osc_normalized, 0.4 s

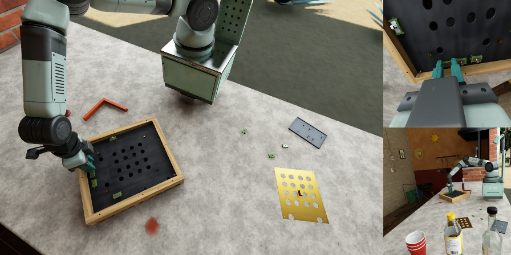R 550 -146 57, 0 0 -100, 61 79 0, 22. Camera 604 231 644, -51 -19 -84, -44 89 6

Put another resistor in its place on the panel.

[0.000, 0.000, 0.003, 0.000, 0.000, 0.000, 0.21]
